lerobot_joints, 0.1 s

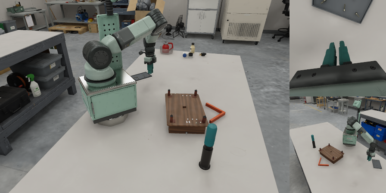R joints -92 69 49 91 -65 54 134, -281 418 81, 4 2 -100, -54 84 -1, 13. Camera 920 -245 697, -76 39 -52, 46 89 -2
{"j1.pos": -92.0, "j2.pos": 68.8, "j3.pos": 49.3, "j4.pos": 91.2, "j5.pos": -65.4, "j6.pos": 54.3, "j7.pos": 134.4, "grip.pos": 14}

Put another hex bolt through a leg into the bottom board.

{"j1.pos": -97.3, "j2.pos": 73.0, "j3.pos": 51.1, "j4.pos": 83.4, "j5.pos": -65.4, "j6.pos": 56.8, "j7.pos": 129.5, "grip.pos": 14}
